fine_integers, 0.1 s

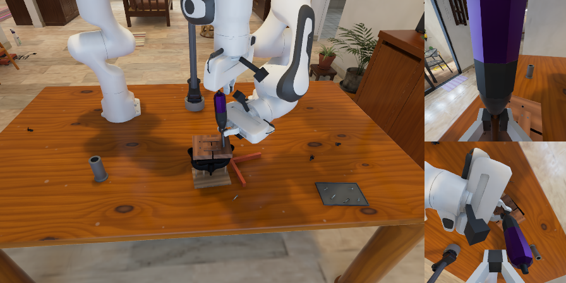R 475 99 340, 0 0 -100, 79 -61 0, 0. L 500 90 210, 47 -87 -13, -88 -46 -8, 10. Camera 1118 3 669, -78 6 -63, 7 100 1
47534,9917,33996,-28209,-13776,39,0,49979,8981,21046,16569,-10839,15267,1045

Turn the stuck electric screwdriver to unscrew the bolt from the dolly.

47539,9912,33996,-28211,-13774,38,0,49902,8759,20993,16551,-10753,15291,0
